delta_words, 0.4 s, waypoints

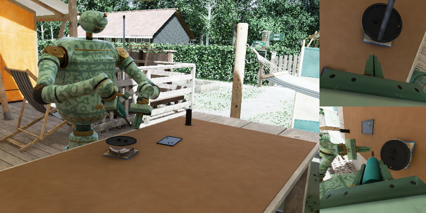R -174 302 1343, 28 68 68, -1 71 -70, 38. L -108 419 1496, -18 88 -45, -93 0 38, 2. Base. Camera 522, 1 20 98, 100 -3 0

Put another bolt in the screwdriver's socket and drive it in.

R right 12 down 14 away 3 tipaway 6 tipright 3 close 10 L right 0 close 1
